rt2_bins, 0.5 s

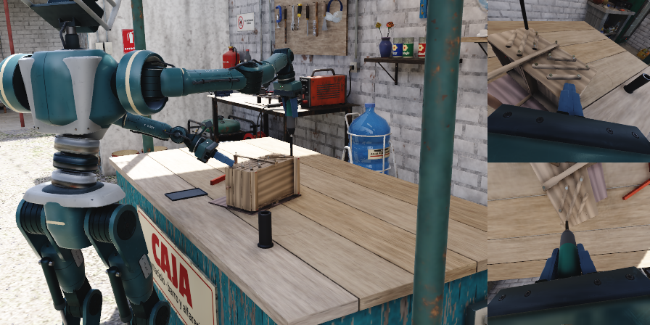R 601 -488 321, 14 -10 -99, 58 82 0, 32. L 421 -311 169, 12 -87 -47, -99 -13 -1, 0. Base. Camera -1197 -972 599, 91 34 -24, 35 -94 -3

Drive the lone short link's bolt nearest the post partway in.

0 128 128 134 128 128 128 255 128 128 128 128 128 128 255 128 128 128
